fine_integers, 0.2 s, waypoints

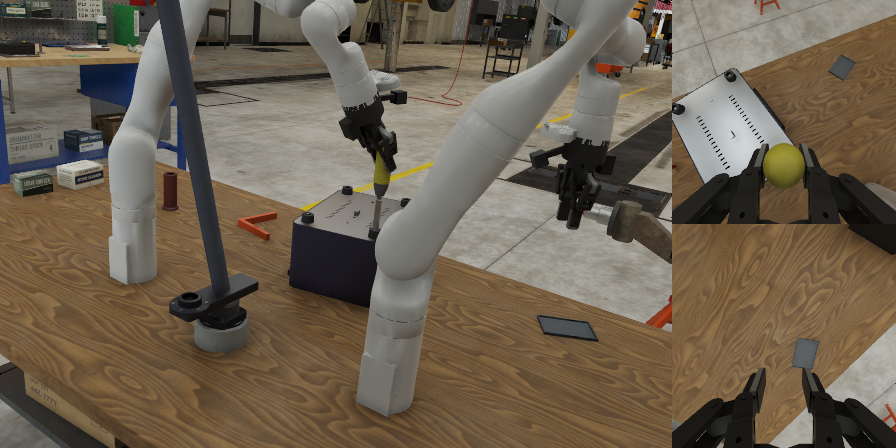R 422 -480 292, 0 0 -100, 79 62 0, 41. L 328 -119 330, 47 -21 -86, -41 -91 0, 34. Camera -730 -706 627, 79 51 -35, 57 -82 10
42160,-47990,29193,13753,28224,13,4068,32815,-11873,33000,28615,-6183,7858,3368

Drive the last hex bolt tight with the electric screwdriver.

42142,-47949,29155,13721,28242,93,4068,32829,-11800,32209,28719,-6064,7761,48
